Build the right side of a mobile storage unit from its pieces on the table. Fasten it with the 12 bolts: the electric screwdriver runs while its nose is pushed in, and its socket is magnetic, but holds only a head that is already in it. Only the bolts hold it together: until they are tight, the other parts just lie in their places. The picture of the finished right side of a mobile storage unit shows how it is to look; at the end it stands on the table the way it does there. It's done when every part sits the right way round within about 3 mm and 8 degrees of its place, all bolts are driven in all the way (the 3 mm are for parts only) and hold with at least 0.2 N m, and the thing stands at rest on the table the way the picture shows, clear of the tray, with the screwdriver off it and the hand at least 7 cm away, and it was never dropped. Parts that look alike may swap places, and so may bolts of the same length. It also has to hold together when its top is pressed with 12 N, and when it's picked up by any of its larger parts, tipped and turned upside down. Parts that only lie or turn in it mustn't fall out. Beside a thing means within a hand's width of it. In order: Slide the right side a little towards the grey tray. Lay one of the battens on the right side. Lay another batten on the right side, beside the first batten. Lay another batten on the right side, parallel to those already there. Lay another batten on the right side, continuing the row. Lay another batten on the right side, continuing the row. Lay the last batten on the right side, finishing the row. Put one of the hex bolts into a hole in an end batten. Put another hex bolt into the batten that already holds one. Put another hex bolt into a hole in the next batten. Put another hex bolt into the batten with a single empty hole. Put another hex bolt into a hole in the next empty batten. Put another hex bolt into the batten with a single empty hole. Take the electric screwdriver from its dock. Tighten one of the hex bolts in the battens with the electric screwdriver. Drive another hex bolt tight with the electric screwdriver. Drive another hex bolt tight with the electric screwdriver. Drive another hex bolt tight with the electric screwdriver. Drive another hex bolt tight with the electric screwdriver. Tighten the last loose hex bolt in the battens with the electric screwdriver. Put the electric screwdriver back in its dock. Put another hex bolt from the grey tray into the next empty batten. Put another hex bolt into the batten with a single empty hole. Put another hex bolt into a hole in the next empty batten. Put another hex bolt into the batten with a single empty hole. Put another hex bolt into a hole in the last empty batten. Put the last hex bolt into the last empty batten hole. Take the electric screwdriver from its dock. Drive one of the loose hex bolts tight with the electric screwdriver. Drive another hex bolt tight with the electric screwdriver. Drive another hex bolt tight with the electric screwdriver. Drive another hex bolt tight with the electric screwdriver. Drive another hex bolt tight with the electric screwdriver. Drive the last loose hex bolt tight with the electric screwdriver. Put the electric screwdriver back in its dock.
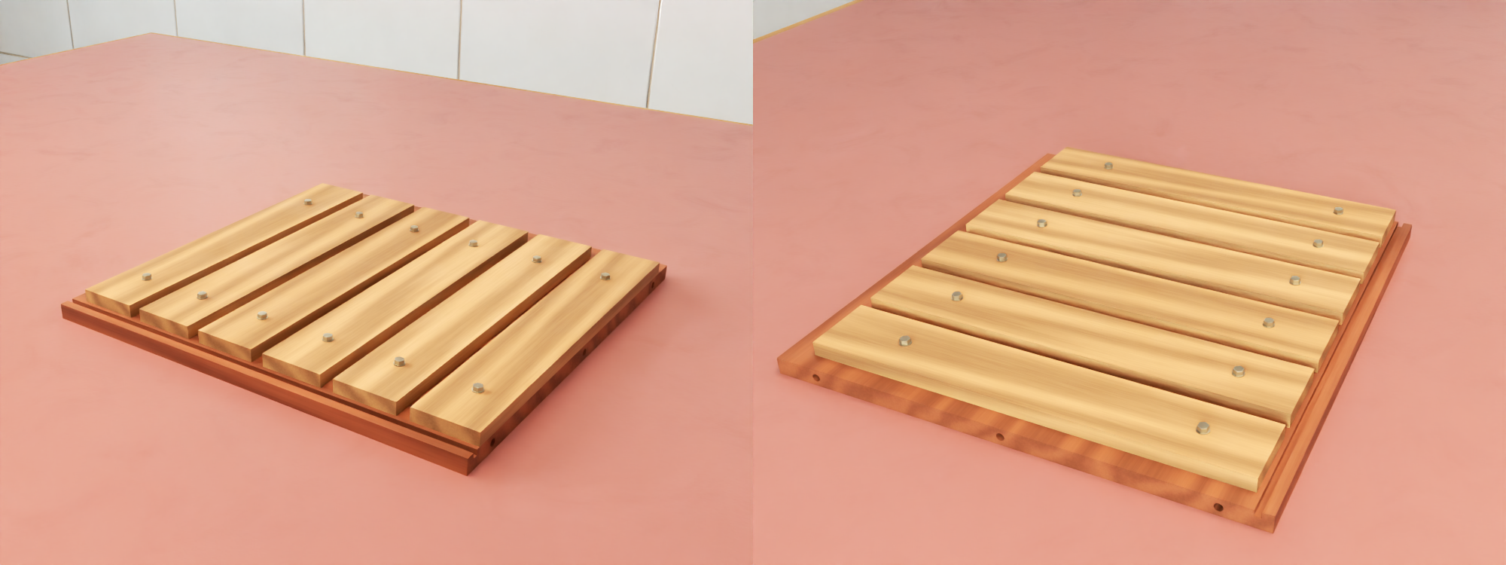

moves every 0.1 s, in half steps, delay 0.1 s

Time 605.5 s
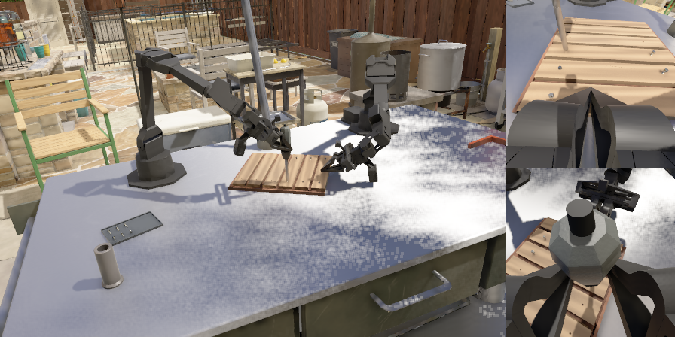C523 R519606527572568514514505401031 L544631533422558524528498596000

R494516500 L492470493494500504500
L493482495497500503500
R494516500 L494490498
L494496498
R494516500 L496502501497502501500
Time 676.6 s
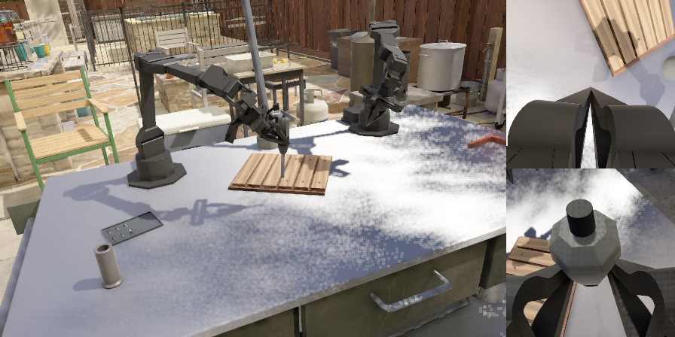C523 R513589497569572502491511401031 L588603558466594507431469565000

R400440398493526491500 L617454572493420459500
R400440400493524491500 L610462567490424462500
R398438400493524491500 L594468559488434468500
R399438402491524490500 L571476545489450477500
R400438400489526490500 L547482529490468486500
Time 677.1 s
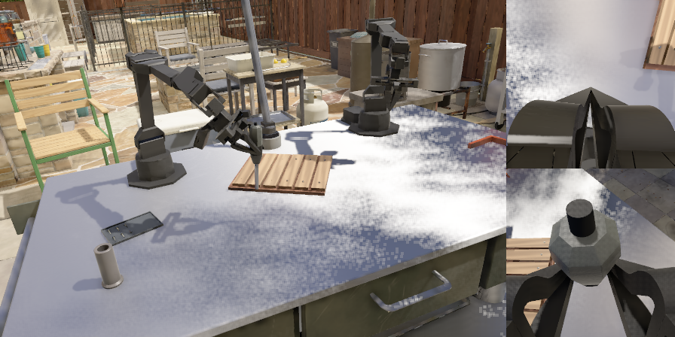C523 R496587479569572492476511404031 L609597571490599496403491523000

R400444400490526492500 L526486516
R397448402490524492500
R392452404492524493500
R387458406492524493500
R384458410491524495500
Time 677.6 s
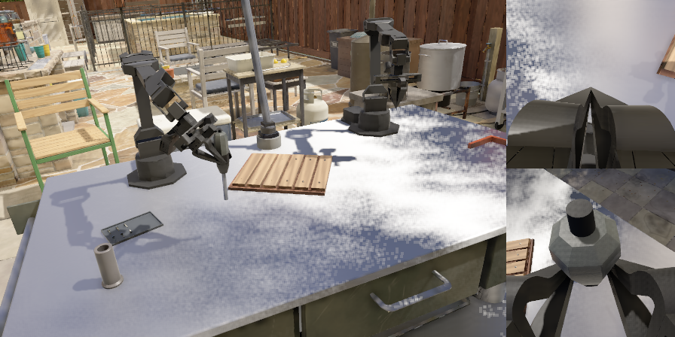C523 R473584459567571479459511409031 L616595576500600493400500506000

R380458413489522494500
R378456418489522496500
R375456421489522496500
R375454423489520496500
R374454425487520495500
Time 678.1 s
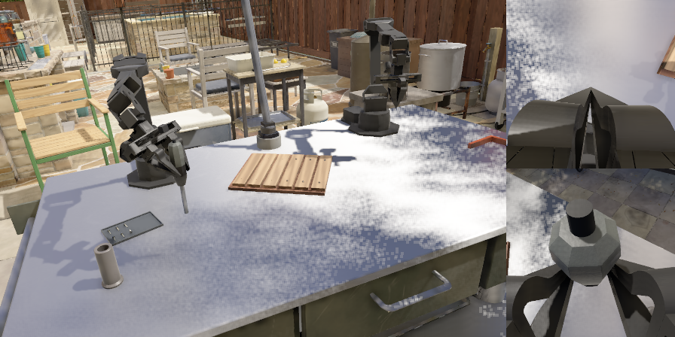C523 R449582443563571468445511417031 L616595576500600493400500506000

R373454427486518497500
R373454429484518496500
R376456430484516498500
R381458436484516498500
R393464443484512498500
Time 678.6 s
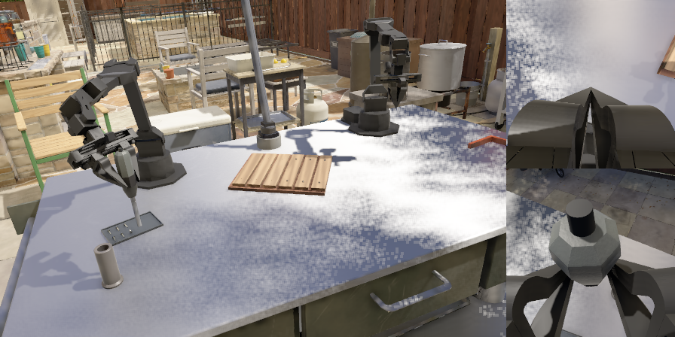C523 R427580431559569459436509423031 L616595576500600493400500506000

R414472456485510499500
R442484471
R469490485490504499500
R490486492
hold
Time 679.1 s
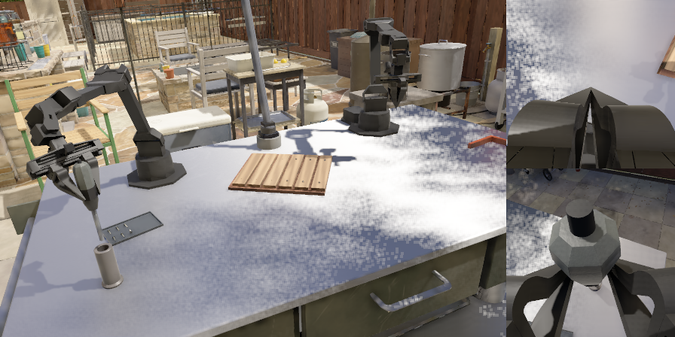C523 R408582422555568452430506428031 L616595576500600493400500506000

hold
hold
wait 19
R501476498
R503478499
R503486499
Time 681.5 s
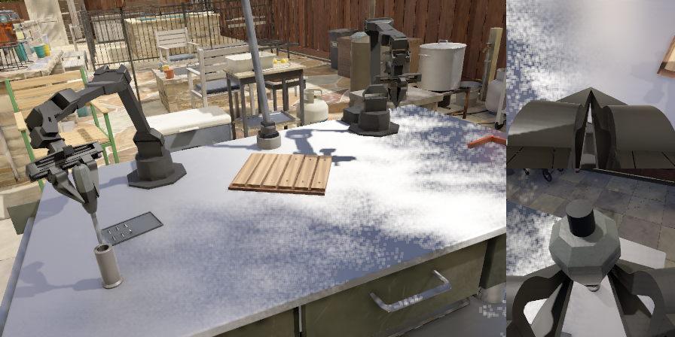C523 R407583421556567451430505428031 L616595576500600493400500506000

R505492498
R507498498
R508502496
R508512496
R508518496
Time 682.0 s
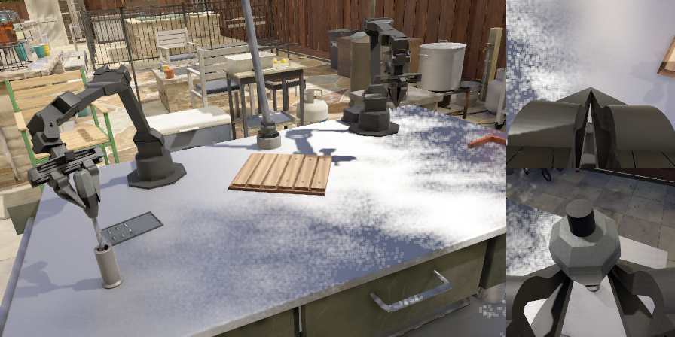C523 R407586421555567451430505429031 L616595576500600493400500506000

R508530496
R508538496
R508544496494502498500
R506544496
R506538496
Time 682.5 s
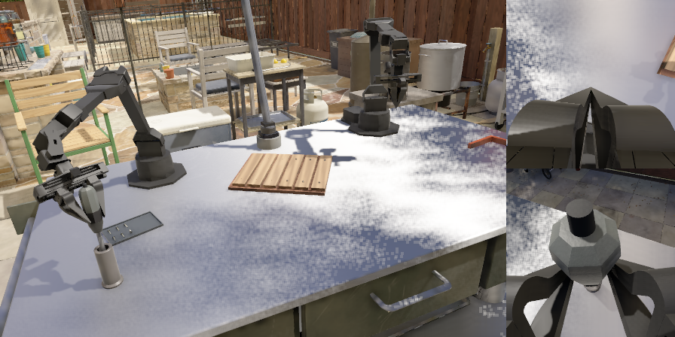C523 R407596421555567450430505429031 L616595576500600493400500506000

R505528493
R505518493
R504508495
R504502495496502499500
R504498495
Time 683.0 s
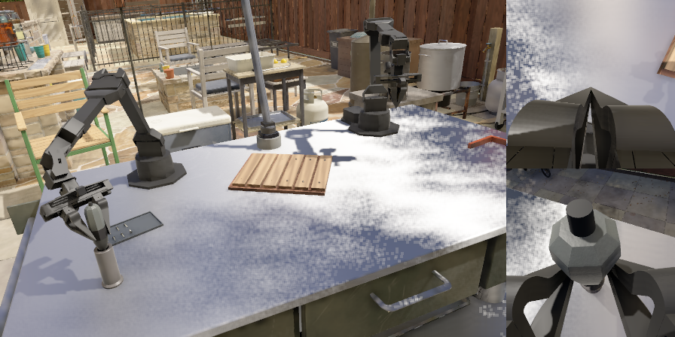C523 R407606421555567450430505429031 L616595576500600493400500506000

R504494495
R505492498496500501500
hold
R505490498
hold
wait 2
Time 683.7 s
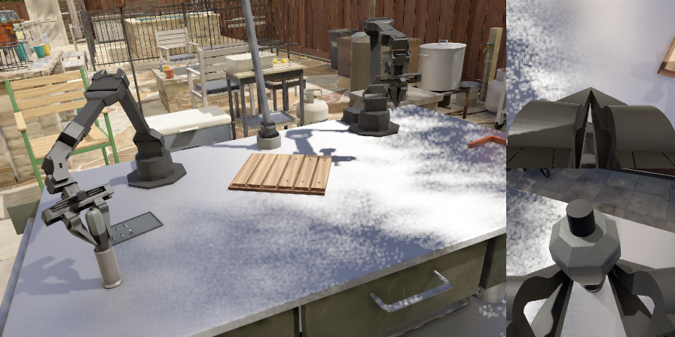C523 R407609421555567450429505430031 L616595576500600493400500506000

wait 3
R505490498496500501525
hold
hold
R507486498
hold
hold
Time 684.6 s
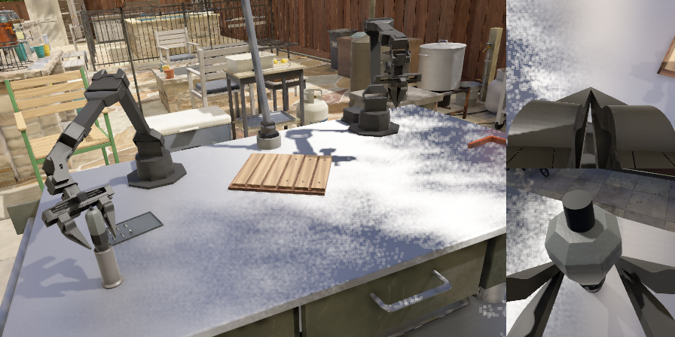C523 R407609421554567449429505430056 L616595576500600493400500506000

R504480499496498501500
R497468503
R488454510
R476436519494500500500
R461414526
R450398538
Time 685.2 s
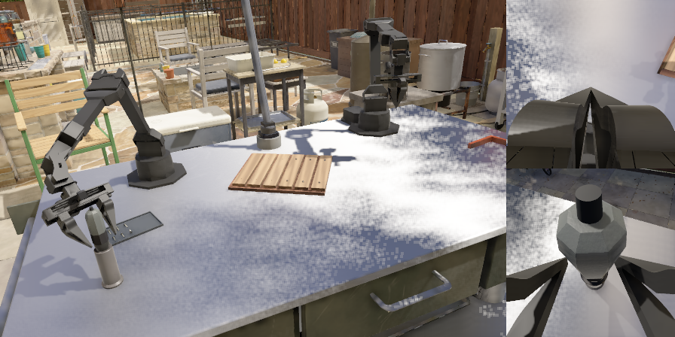C523 R406608423555567451430506429056 L616595576500600493400500506000

R448394543
R452398545491502501500
R460408541
R471424532
R482442521
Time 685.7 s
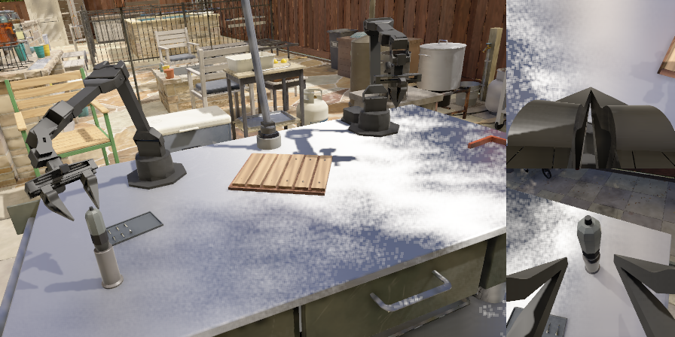C523 R397595430555567450429505429056 L616595576500600493400500506000

R492454512
hold
hold
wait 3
R499464504493502502460
R500468511496502501460
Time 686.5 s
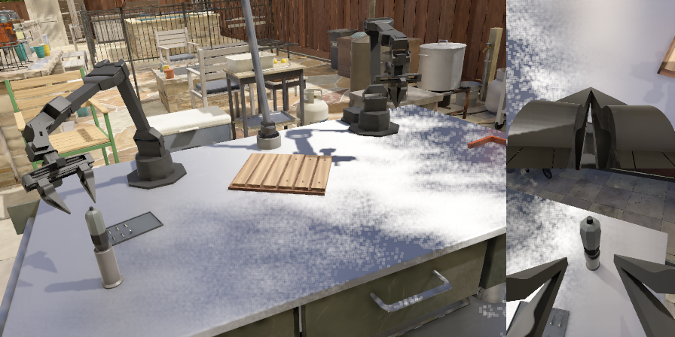C523 R396593432555567450430505429056 L616595576500600493400500506000

R503472520499502502463
R510484544511500504500
R516496569524500509500
R524510598540498514500
R530520617550498520500
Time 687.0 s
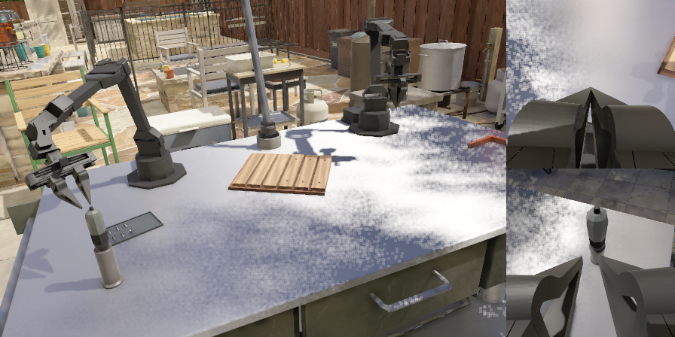C523 R396595437554571455429510430014 L616595576500600493400500506000

R533530627559496525500
R529538627563496531500
R522550616567496539500
R516560599569496546500
R513566577567496556500
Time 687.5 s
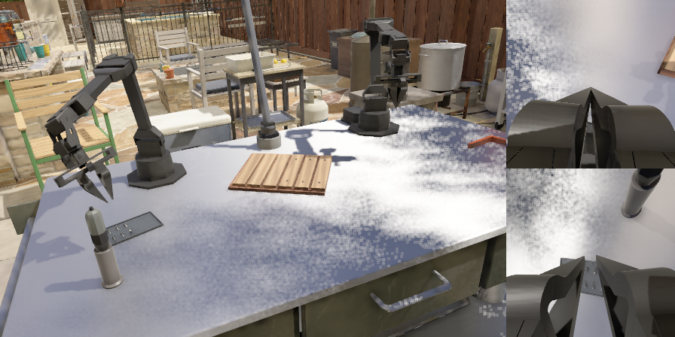C523 R401605460541591491426527438013 L616595576500600493400500506000

R511576557565494562500
R512574532557492567500
R512568513549492571500
R511562500537492568500
R509556493527492561500
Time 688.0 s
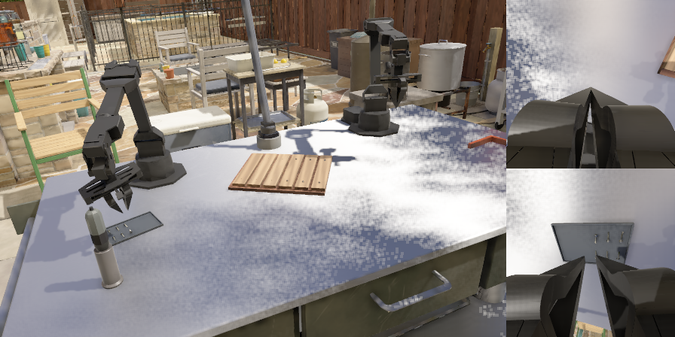C523 R403620473507595532418523448013 L616595576500600493400500506000

R507544487515494546500
R503532486506496530500
R500518489501498515500
R499508496
R499500496499500504500
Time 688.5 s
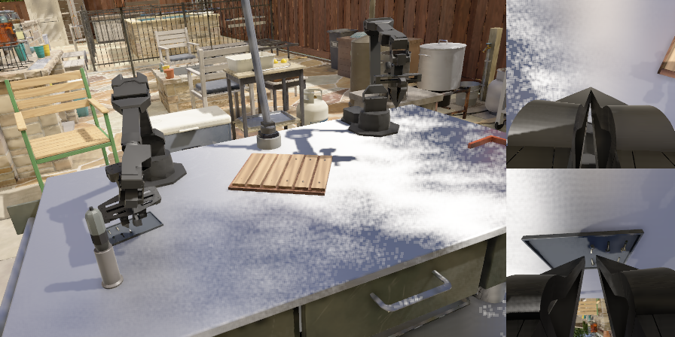C523 R405632473474584548415504447013 L616595576500600493400500505000

hold
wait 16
R501492496
R499494497498502499500
R496498499498506499500
R496504501496508499500
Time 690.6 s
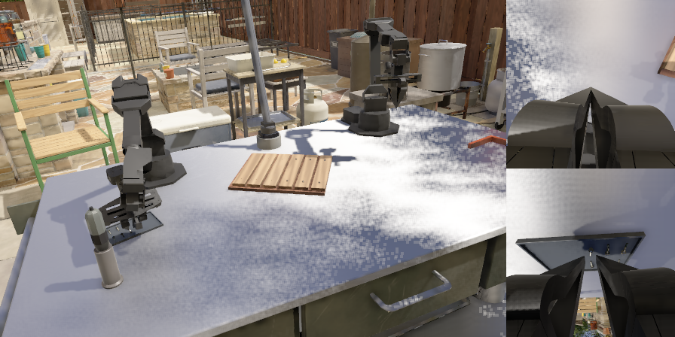C523 R405634473472583549415503447013 L616595576500600493400500505000

R493508502496510501500
R492512504497510501500
R493510502
R495510502
R496506501498504499500
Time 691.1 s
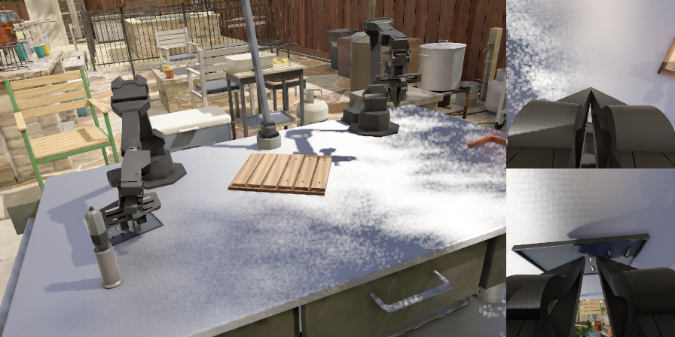C523 R404636474475583549413503451013 L616595576500600493400500505000

hold
R496498499
hold
hold
hold
hold
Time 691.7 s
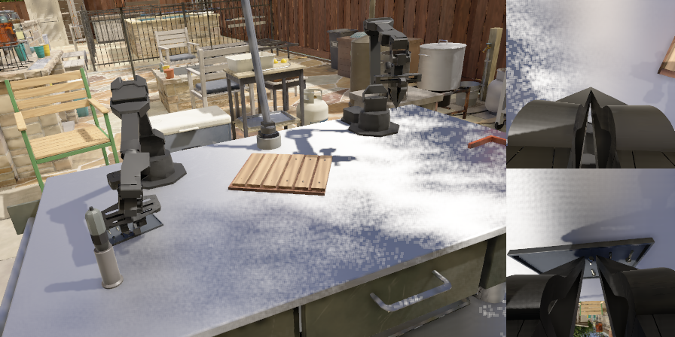C523 R404638474475583550413503451013 L616595576500600493400500505000

hold
hold
hold
R496494499497502501487
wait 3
R498488495
R500474489494500500500
R500462487492500499500
R499452485490498499500
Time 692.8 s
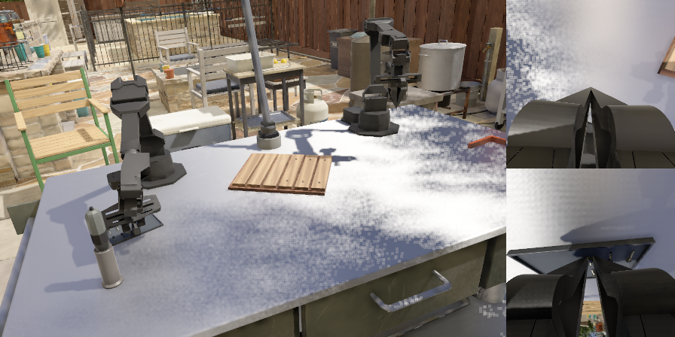C523 R404638474475583550413503452006 L616595576500600493400500505000

R500442483
R500436483
R501438485
R501446485
R501456485
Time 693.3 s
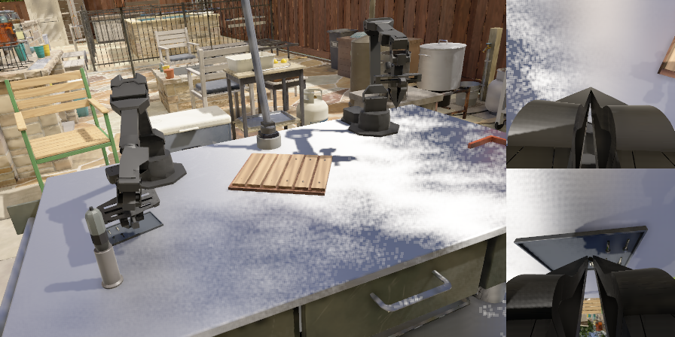C523 R404633474475583550413503451006 L616595576500600493400500505000

R501464485
hold
hold
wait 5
R504470489491498497500
R513472494490496492500
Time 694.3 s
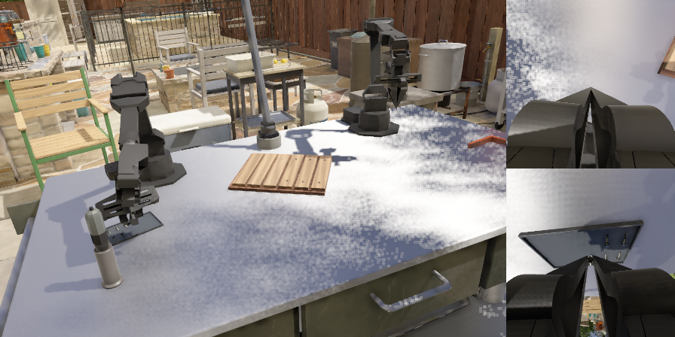C523 R404631474475583550413503451006 L616595576500600493400500505000

R531472503489490483500
R560472517488482468500
R593472531486474455500
R620468539484466443500
R637468545482464438500
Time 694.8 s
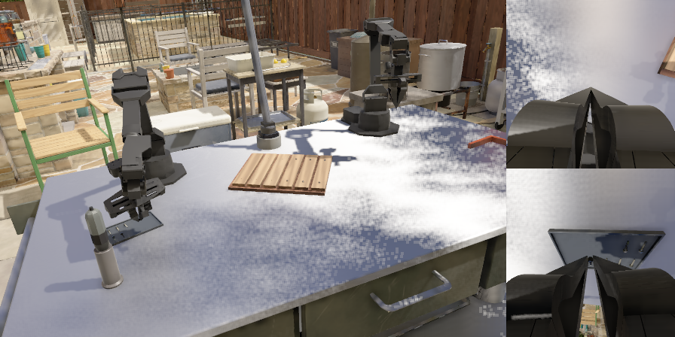C523 R412630477486588545419516443006 L616595576500600493400500505000

R643466551480462438500
R642468559479464439500
R638468564480464444500
R634470571481466446500
R630468576482466449500
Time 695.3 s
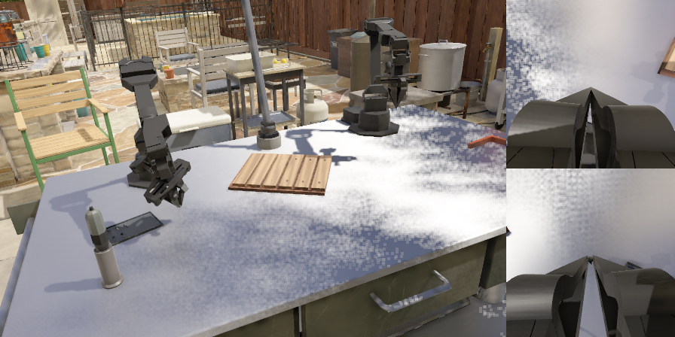C523 R439627489512593536448537423006 L616595576500600493400500505000

R626468581481466451500
R625468585483468453500
R621470590485468454500
R619470594486468457500
R616470597486468457500
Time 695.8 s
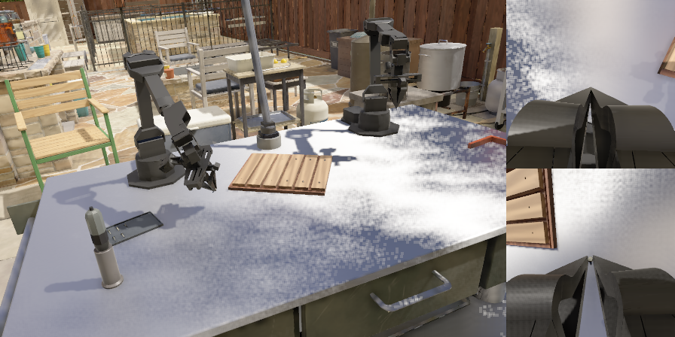C523 R463624505532589533479541411006 L616595576500600493400500505000

R613472600486468457500
R607476604485468459500
R601476608487470459500
R596476613486472461500
R594476617486472461500
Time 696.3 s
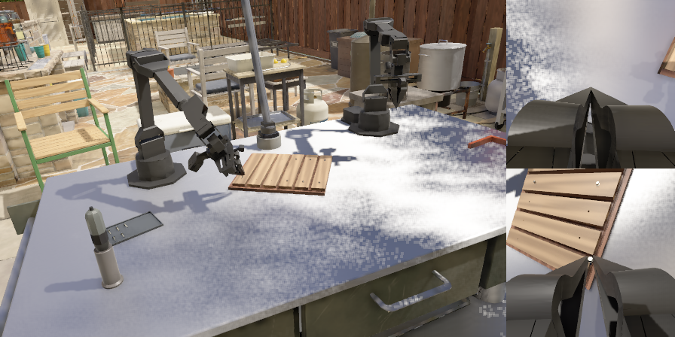C523 R483622526547581536510535407006 L616595576500600493400500505000

R591480620486472461500
R588484623488474464500
R585488624487476466500
R581490624486476467500
R580492622486478467500
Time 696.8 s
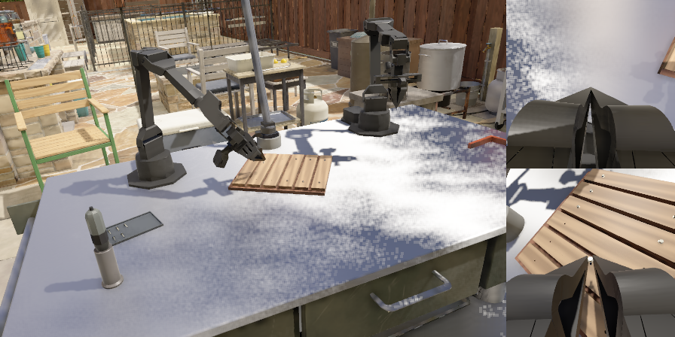C523 R501621549557572539535522409006 L616595576500600493400500505000

R578492613485480469500
R571496598485486471500
R558504574487490478500
R544512550491494484500
R525518524
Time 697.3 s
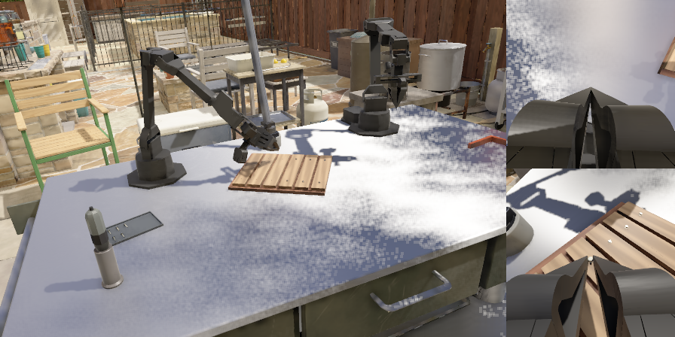C523 R512622568564566540549506413006 L616595576500600493400500505000

R516518510499502496500
R510510501
R506506502
hold
R503496503499498497500
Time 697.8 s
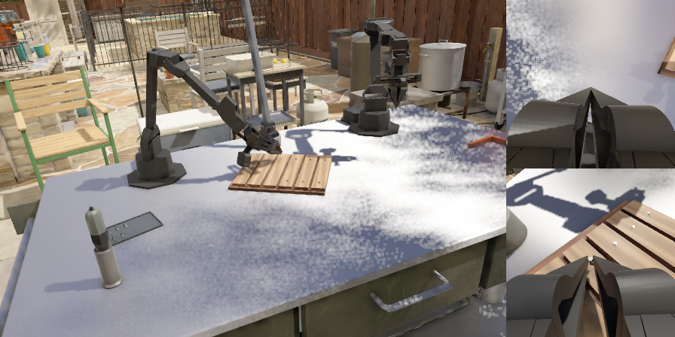C523 R515627571565565539549504413006 L616595576500600493400500505000

hold
hold
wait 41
R504492501499500496500
R504496501
R504500501
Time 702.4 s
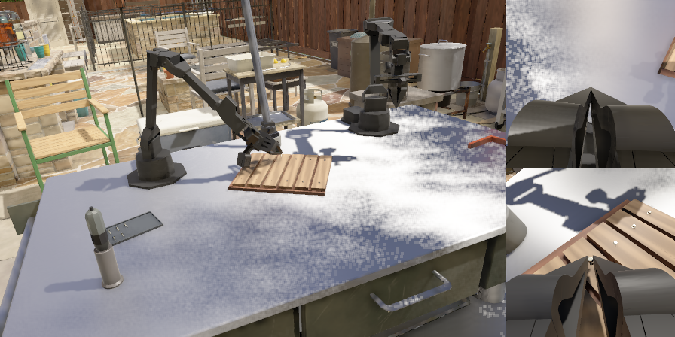C523 R515628571565565539549504413006 L616595576500600493400500505000

R504504501499502496500
R504506501
R504504501
R508500503501500496500
R509494503
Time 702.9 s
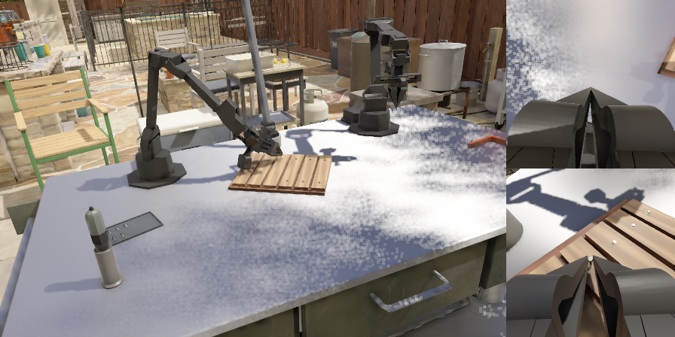C523 R515629571567564539549502413006 L616595576500600493400500505000

R512490502
R512488502500498494500
R515488501
hold
hold
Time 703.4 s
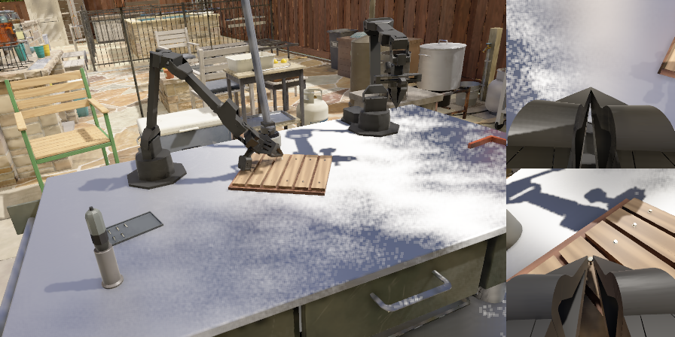C523 R516630571567563539549502413006 L616595576500600493400500505000

R515486499
hold
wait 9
R513484498
hold
R513484498499500496515
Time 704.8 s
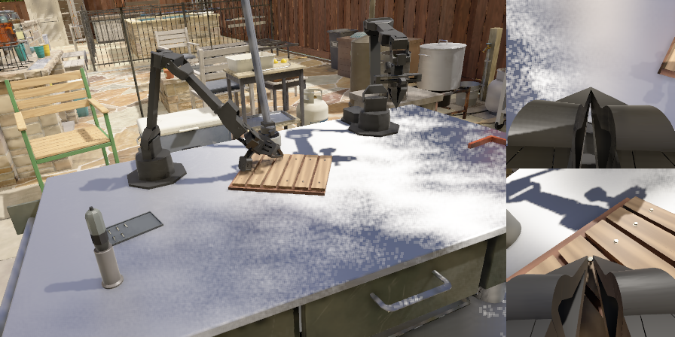C523 R516631571567563539549503413006 L616595576500600493400500505000

R513484498499500496507
hold
hold
R513480498
R510474497500500494500
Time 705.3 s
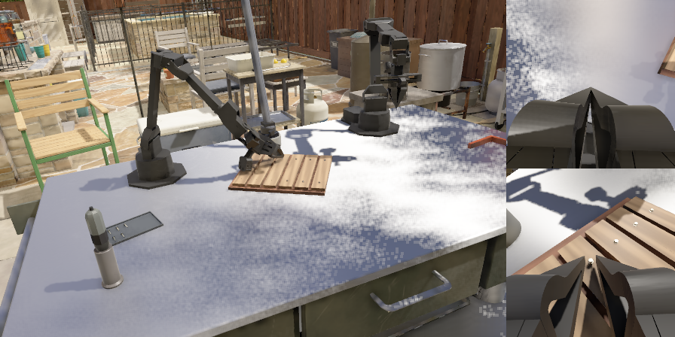C523 R516631571566564539549502413013 L616595576500600493400500505000

R504466495
R497454490502502494500
R486446480507510498500
R472448466515522505500
R458456451525536513500
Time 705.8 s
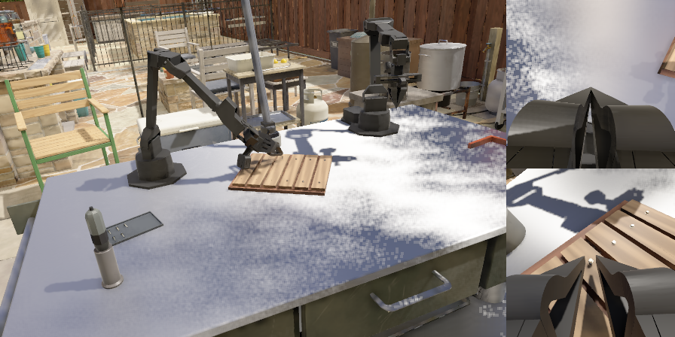C523 R514627570567563539547505412013 L616595576500600493400500505000

R451466436536550519500
R444474425541560521500
R438478418545566522500
R437478416547570523500
R436478418548572521500
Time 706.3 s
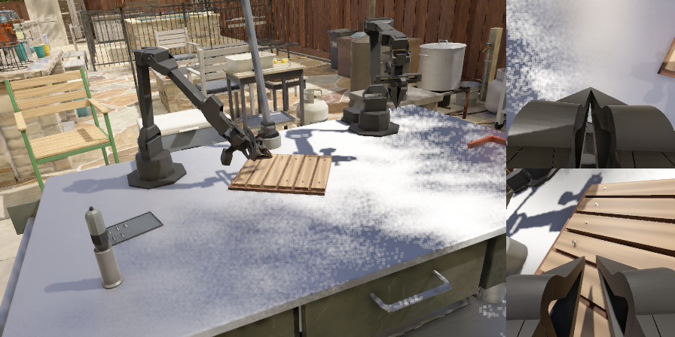C523 R504624557569565531509535407013 L616595576500600493400500505000

R436480418546572519500
R434482417545572516500
R431482414544574514500
R430484411543576511500
R426486410543576509500
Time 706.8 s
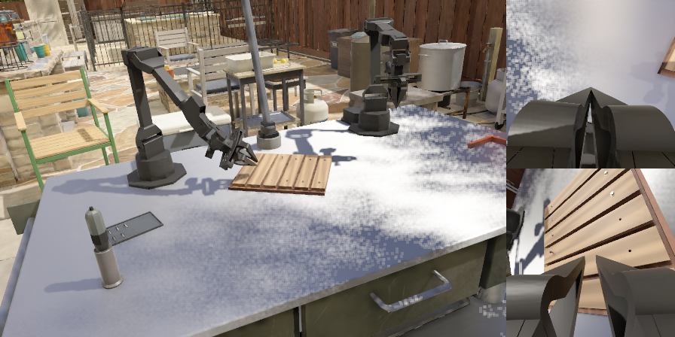C523 R492623543571568519463559429013 L616595576500600493400500505000

R424488411542576509500
R420490410542578507500
R419488412541578504500
R418488409540578500500
R419488407539578499500
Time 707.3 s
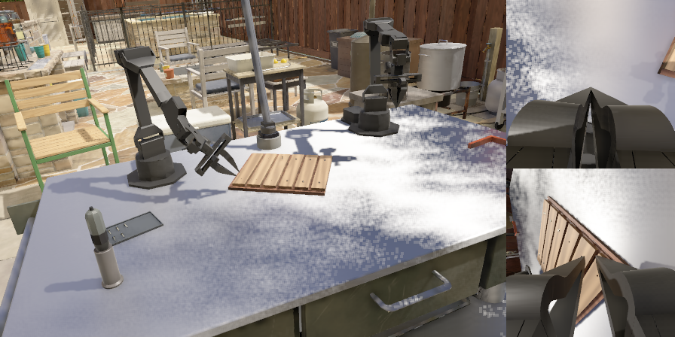C523 R475623523571570500431570486013 L616595576500600493400500505000

R419490405537580496500
R419490401538580495500
R416492402537580492500
R409494404537580492500
R406494407536580489500
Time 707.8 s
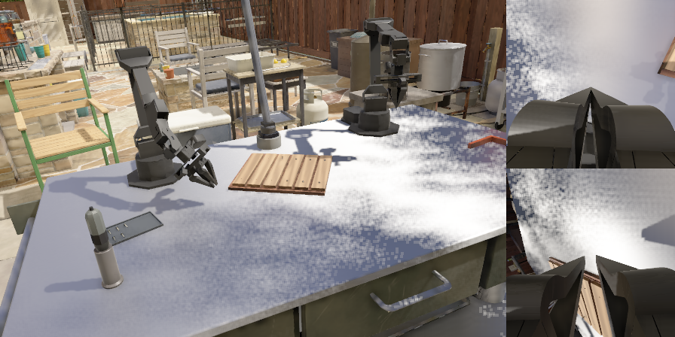C523 R460623507568572484438568539013 L616595576500600493400500505000

R402494412536580489500
R397494419534580487500
R392494427533580484500
R389494435531580484500
R385494442532582482500
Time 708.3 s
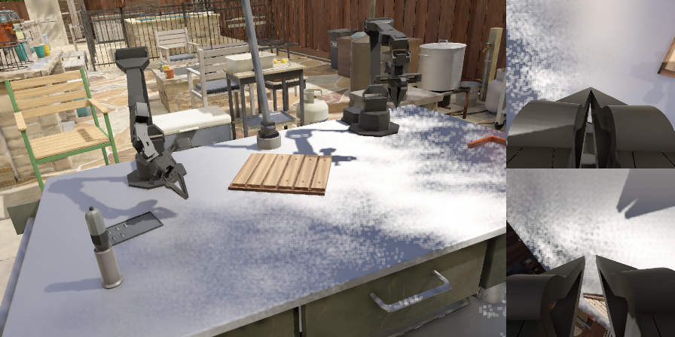C523 R438624491558574467482552584013 L616595576500600493400500505000

R385494448530582481500
R383494454531580479500
R384494461530580477500
R386496468530580477500
R391498474528578474500
